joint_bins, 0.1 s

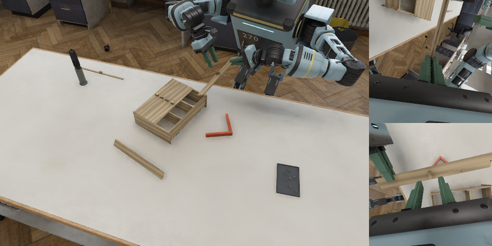R joints 130 24 -73 79 111 -87 -31, 560 -39 341, 0 49 -87, 100 0 0, 32. L joints 121 45 -81 116 120 -43 -118, 449 9 292, -1 -86 -50, 0 -50 86, 3. Torso joints 368. Base. Camera 1469 439 1107, -54 -38 -75, -56 83 -2

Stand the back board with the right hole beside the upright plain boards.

125 127 127 130 126 131 130 63 128 128 128 128 128 128 128 0 128 128 128 128
